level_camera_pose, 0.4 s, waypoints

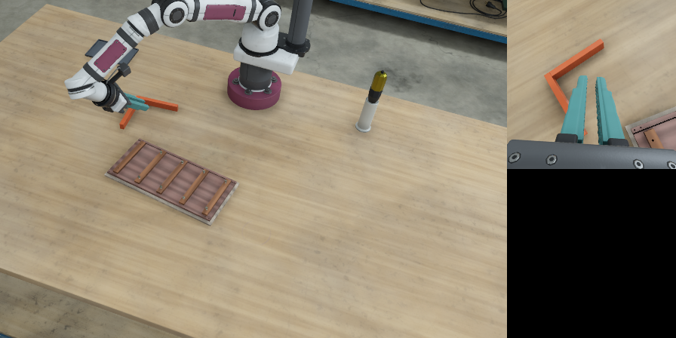R -232 945 1051, 46 69 56, 62 20 -76, 11. Camera 1781, 7 75 66, 100 -9 0
R442736513546569556562520424011

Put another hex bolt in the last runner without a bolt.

R435735529556580523513519403011
